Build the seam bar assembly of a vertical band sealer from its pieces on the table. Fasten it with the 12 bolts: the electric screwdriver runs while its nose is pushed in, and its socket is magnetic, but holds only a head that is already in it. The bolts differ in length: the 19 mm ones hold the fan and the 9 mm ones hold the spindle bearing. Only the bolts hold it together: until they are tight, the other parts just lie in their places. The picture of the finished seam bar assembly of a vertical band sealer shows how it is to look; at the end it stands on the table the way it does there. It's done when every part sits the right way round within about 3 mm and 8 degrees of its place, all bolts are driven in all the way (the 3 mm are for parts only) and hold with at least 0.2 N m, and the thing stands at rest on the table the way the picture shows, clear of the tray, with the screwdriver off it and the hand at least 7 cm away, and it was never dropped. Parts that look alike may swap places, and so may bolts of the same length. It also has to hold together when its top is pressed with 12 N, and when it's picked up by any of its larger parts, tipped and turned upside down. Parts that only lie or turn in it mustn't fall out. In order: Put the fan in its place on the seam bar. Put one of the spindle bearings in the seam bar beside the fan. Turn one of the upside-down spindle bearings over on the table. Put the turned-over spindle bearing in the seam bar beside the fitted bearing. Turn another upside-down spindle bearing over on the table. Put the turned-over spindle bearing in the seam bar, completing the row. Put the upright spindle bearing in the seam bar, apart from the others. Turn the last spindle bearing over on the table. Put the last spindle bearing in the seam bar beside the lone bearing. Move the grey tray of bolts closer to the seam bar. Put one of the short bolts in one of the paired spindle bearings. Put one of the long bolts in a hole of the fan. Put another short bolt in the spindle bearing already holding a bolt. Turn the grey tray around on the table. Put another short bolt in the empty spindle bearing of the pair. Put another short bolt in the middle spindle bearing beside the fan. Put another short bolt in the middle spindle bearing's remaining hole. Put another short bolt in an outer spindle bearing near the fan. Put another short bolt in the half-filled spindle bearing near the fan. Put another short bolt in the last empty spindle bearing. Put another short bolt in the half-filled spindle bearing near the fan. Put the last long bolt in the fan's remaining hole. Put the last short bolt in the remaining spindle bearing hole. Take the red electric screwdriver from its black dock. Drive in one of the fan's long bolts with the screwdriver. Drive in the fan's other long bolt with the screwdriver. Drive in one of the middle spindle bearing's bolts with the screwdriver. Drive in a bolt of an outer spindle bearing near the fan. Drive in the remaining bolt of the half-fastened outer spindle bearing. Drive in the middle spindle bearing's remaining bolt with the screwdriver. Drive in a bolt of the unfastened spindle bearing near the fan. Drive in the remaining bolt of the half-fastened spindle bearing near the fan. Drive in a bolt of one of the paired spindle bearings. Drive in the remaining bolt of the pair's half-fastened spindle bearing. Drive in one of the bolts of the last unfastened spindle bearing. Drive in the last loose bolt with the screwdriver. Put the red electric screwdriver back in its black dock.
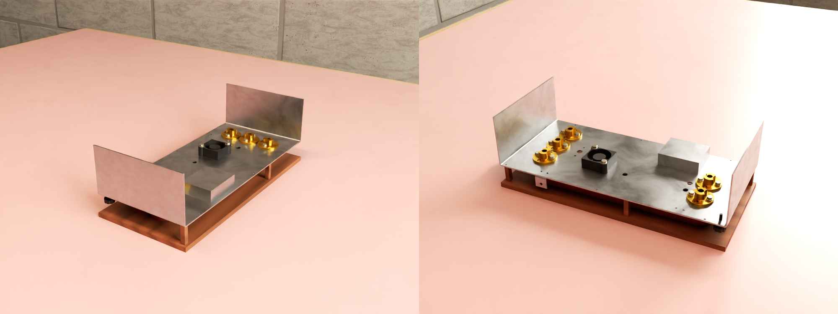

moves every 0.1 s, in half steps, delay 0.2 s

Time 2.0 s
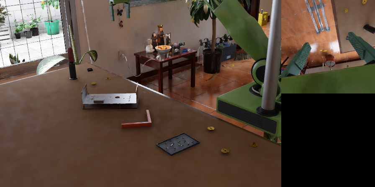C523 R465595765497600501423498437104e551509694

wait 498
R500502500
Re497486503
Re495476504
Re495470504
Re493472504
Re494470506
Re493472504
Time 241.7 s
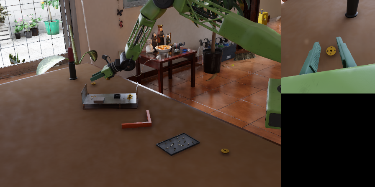C523 R419673715411545511511498599043e530553671

hold
R500502500
hold
hold
hold
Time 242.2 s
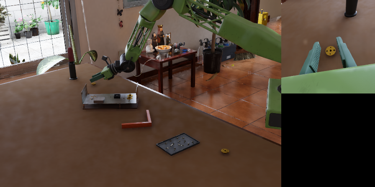C523 R419674715411545511512498599043e530554671

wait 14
R500500500500500500497
R500502500
R502506499
R502514499
R504520499
R502522499
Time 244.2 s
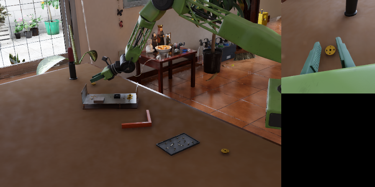C523 R419675714411545511512498599040e529555672

R500518500
R498512501
R500508500
R500504500
R500504500
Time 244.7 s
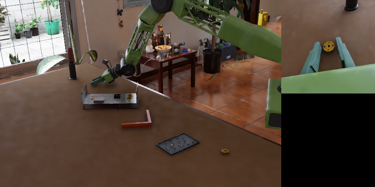C523 R419680714411545511512498599040e528558672

R500502500500500500488
hold
hold
hold
hold
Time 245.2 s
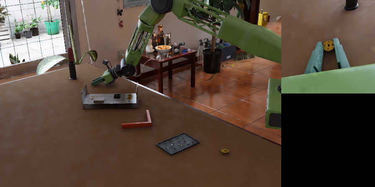C523 R419680714411545511512498599028e528559672

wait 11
R500498500
R500494500
R502490499
R501488497499500496500
R503488497499500492500
R507486496499500485500
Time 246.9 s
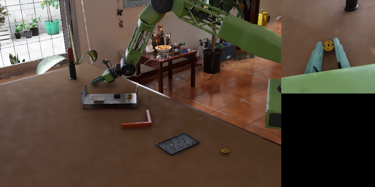C523 R420678714412546511512499599029e529557672

R511486494497500478500
R514488493497500472500
R516490492496500470500
R518492490498500469500
R514494493499500471500
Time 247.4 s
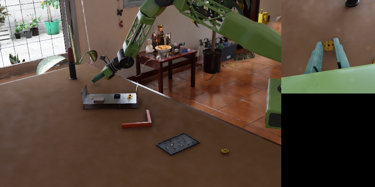C523 R422675712423563509511499599029e531548668

R511494494498500475500
R511498494497500480500
R509498495499500484500
R509498495499500484500
R509498495499500484500
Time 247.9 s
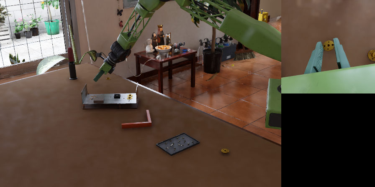C523 R425674711437578508511499599029e532543665

R509498495499500485500
R509498495497500486500
R511498494497500484500
R511500494498500482500
R511498494498500482500
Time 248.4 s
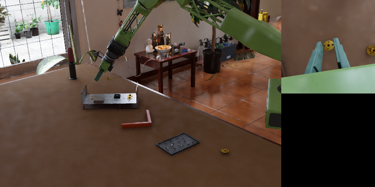C523 R427673709449586506511499599029e531541663

R512500492497500480500
R514500491498500475500
R516500490499500471500
R520502489497500467500
R524502490497500465500
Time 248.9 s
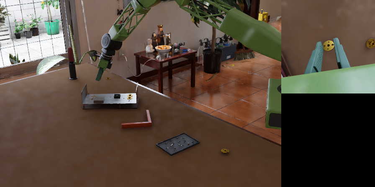C523 R430673707468594504510499599029e529542660

R524504490497500465500
R522504490496500463500
R521506488496500463500
R521508488496500463500
R523508488496500463500
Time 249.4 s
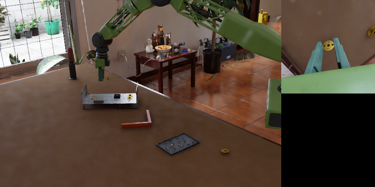C523 R435673705496600501510499599029e525547658

R521510488496500463500
R523510488496500463500
R521510487496500463500
R521512487496500463500
R521514487497500465500
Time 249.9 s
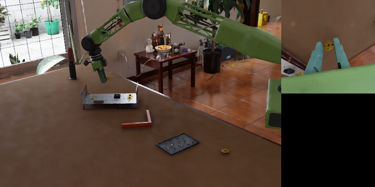C523 R440675702528596498510499600029e518561657

R520516489495500468500
R516514492497500472500
R513514494497500478500
R509512495497498486500
R505508496499498492500
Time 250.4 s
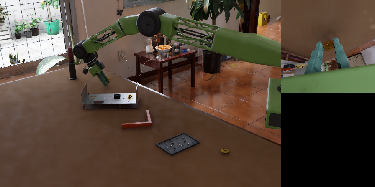C523 R445679699555583495510500600029e510585656

R503506497
R501502497499500498500
R500500500
hold
hold
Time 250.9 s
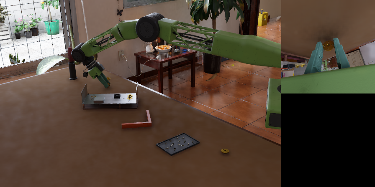C523 R446680699558581495509500600029e509588656

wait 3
R500502500
R500506500
R496508499
R494508500
R492508501
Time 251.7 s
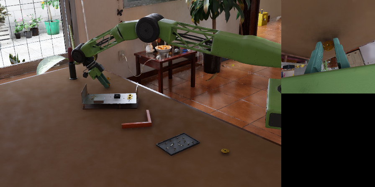C523 R445681699558581495509500600029e509590656

R492508501
R492508501501500504500
R492506501501500508500
R487508500501500516500
R485510501503500527500
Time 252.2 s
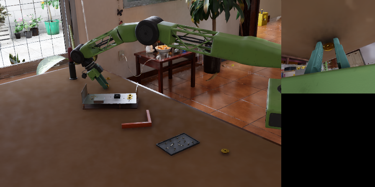C523 R443682699556583495509500600029e509591656

R484510501503500533500
R484510503503500533500
R484510503503500533500
R484508501503500533500
R484508501503500533500
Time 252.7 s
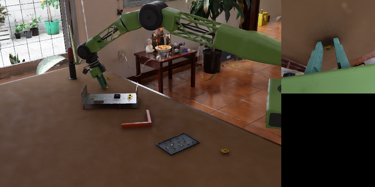C523 R440683700531595498510499600029e514570656

R483508499503500533500
R487506500503500528500
R489506499503498522500
R494504500500500513500
R496504499499500504500
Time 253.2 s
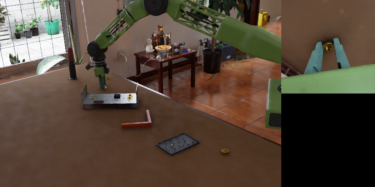C523 R438684700505600501510498599029e520556656

hold
hold
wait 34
R500502500500500500490
R500502500500500500490
R500502500500500500490
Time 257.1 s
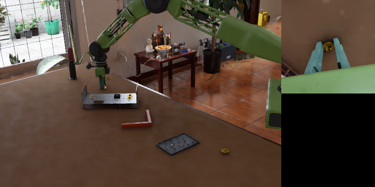C523 R437684700503600501510499599028e520555656

hold
R501500502500500500514
R501500502500500500508
R500502500
hold
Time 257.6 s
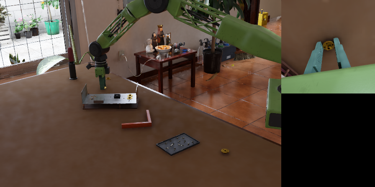C523 R437683700503600501510499599038e521554656

hold
R498502501
R498500501
R500496500
R500492500
R500486500500496500500
R498484501500490500500
R498482501500484500500
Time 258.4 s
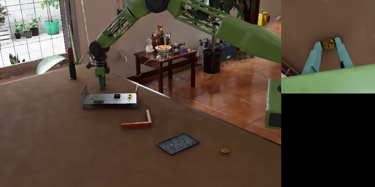C523 R437682700503600501510499600036e521553656

R500484500500476500488
R500486500500470500500
R501486502500466500500
R501486502500464500500
R503486501500464500500
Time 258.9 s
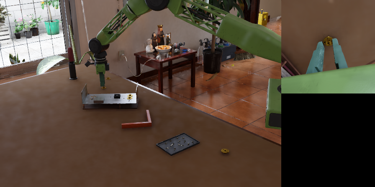C523 R437679699503600502489499599024e522551656

R502488499500462500500
R500488500500462500500
R500488500499462498500
R502490499499462498500
R502490499500462500500
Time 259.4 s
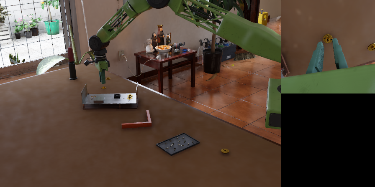C523 R437675700502600503456499590024e523549655

R502490499500462500500
R500490500500462500500
R500492500500464500500
R500494500500464500500
R502494499500462500500
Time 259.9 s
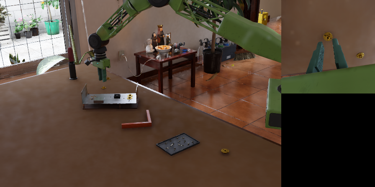C523 R438672699501600503427499569024e523547655

R502496499500462500500
R500498500500464500500
R500502500500464500500
R500504500500462500500
R502504499500462500500
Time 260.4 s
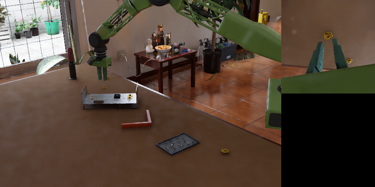C523 R438671699500600503409499540024e524547655

R500508500500464500500
R502510499500464500500
R502510499500464500500
R501512497500468500500
R499516498500476500500
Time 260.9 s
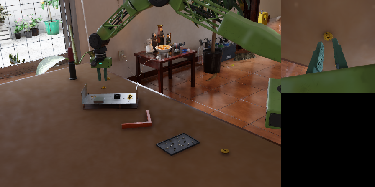C523 R439673699499600503400499507024e523547655

R500518500500482500500
R501516502500488500500
R501514502
R500510500
R500506500
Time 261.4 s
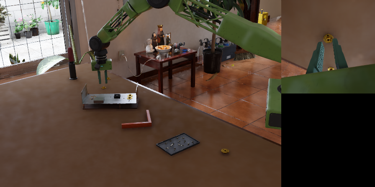C523 R439677699498600503401499489024e522550655

hold
hold
hold
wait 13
R500500500500500500503
R500504500500500500503
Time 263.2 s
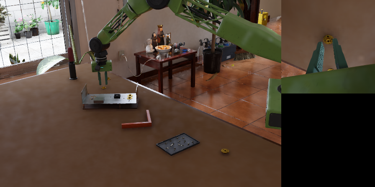C523 R439678699498600503401499489024e522550656

R500508500500500500494
R500514500
R500518500
R500518500
R500516500500502500500
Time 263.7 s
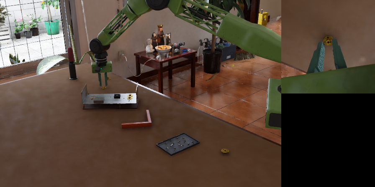C523 R439681699498600503401499489022e522552656

R500510500
R498508501
R498502501500500500478
hold
R500500500
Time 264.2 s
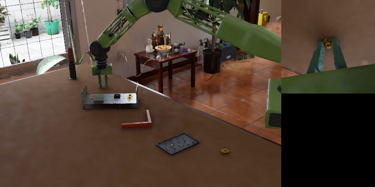C523 R439683699498600503401499490016e521554656

hold
hold
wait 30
R500498500
R500494500
R502490499
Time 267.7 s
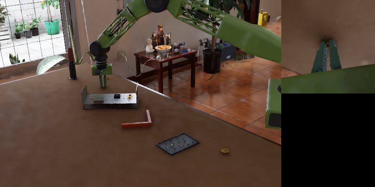C523 R439683699498600503401499490009e521554656

R504486499500496500500
R505484496500490500500
R508482491500482500500
R509480484499476498500
R511480477499472498500
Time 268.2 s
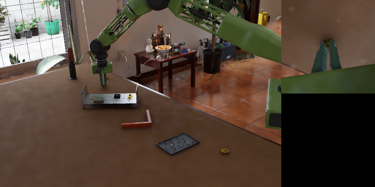C523 R440680699498600503402499482009e522550655

R514486474500468500500
R516486471500464500500
R516484471500462500500
R516486473500462500500
R517488475499464498500
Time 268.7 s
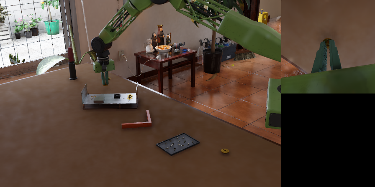C523 R444675692497600502411499453009e524542651

R517488475499464498500
R516490473500464500500
R516490473498464501500
R514488474498464501500
R516492471499462498500
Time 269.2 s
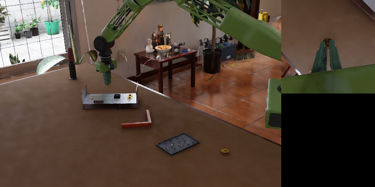C523 R448673686497600501430499429009e526537648

R517492471500462500500
R517492471500464500500
R518490473500464500500
R517494471499462498500
R517494471500462500500
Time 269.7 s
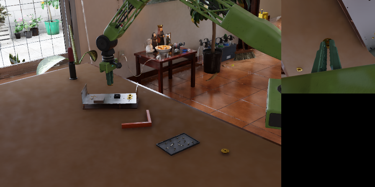C523 R452670678497600500461498408009e528529643

R517492471500464500500
R517490471500464500500
R516494473500462500500
R516494473500462500500
R516492471500464500500
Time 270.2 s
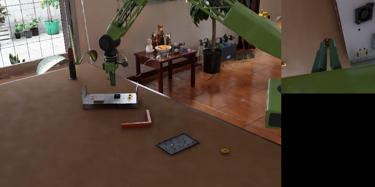C523 R457669670497600499495498400009e530524638

R516494471499464498500
R516496473499464498500
R516498473500464500500
R517498471500462500500
R517498471500462500500
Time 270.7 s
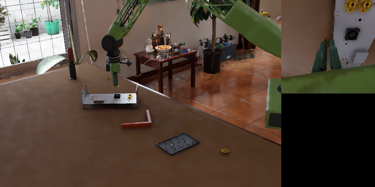C523 R461667664498600498525498403009e531520635

R517498471500464500500
R516496473500464500500
R517498475500462500500
R516498473499462498500
R516498471499464498500
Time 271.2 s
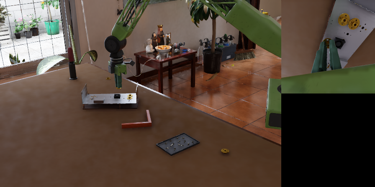C523 R465667656498600497557499418009e533516630

R517500469500464500500
R519502470500464500500
R518500473500464500500
R516500473500464500500
R516500473498464501500
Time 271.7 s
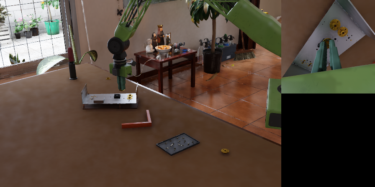C523 R470667648500600497583498444009e534512625

R516502471500464500500
R517504471500462500500
R517504471500464500500
R517506475500466500500
R514508478499470498500
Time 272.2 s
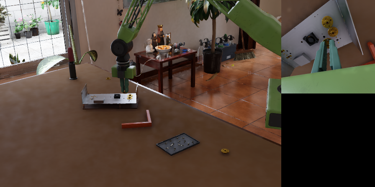C523 R474667640501600497597499475009e535509621

R513512481499474498500
R507514485500482500500
R503514490500490500500
R501512497500494500500
R502510499
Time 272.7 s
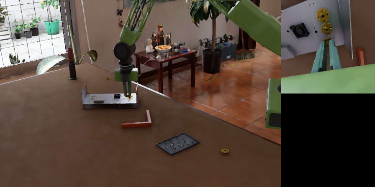C523 R476670636502600497600498495009e534510619

hold
R500502500
hold
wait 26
R502504499
R504510501
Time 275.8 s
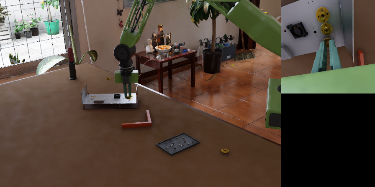C523 R476672636502600497600498496009e533511619

R504514501
R503514501
R503512501
R501508502
R500506500
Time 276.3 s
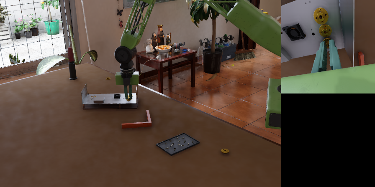C523 R477675636502600497600498496009e532513620

hold
R502504499
hold
R500504500
hold
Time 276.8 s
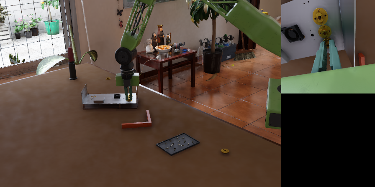C523 R478676636502600497600498496009e531513620

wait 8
R500502500500500500515
R500502500500500500512
hold
hold
hold
hold
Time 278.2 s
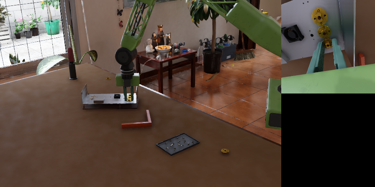C523 R478676636502600497600498496021e531513620

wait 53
R498500501
R500498500
R500494500
R500490500
R499484503
R499476504
